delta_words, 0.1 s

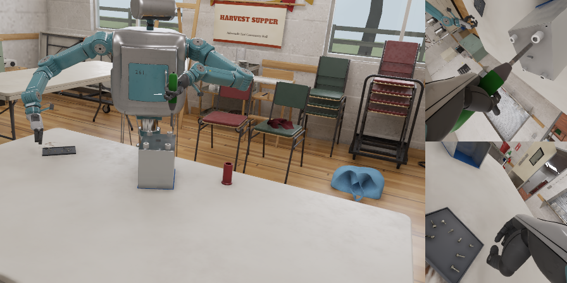R -750 643 1652, 0 100 0, 43 0 -90, 2, tips 17 34 106, 18 60 108, 6 43 74. L -130 346 1512, 10 16 -98, 97 -22 7, 0, tips 18 -62 117, 21 -67 124, 5 -38 120. Base. Camera 1459, 2 33 94, 100 -7 0

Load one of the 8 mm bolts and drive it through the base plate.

R right 8 down 2 away 3 ccw 7 open 1t500500500i500500500m500500500 L up 1 tipaway 0t503486492i499518494m500504497
